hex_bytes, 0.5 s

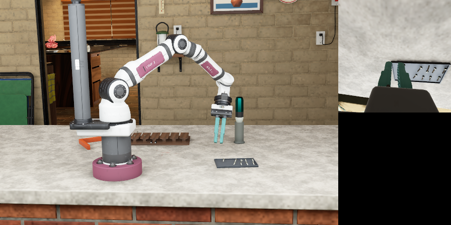R 181 421 1673, -15 89 -43, 98 9 -17, 10. Camera 487, 0 18 98, 100 2 0

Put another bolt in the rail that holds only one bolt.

6CBB2C98C82F6329E5DF7
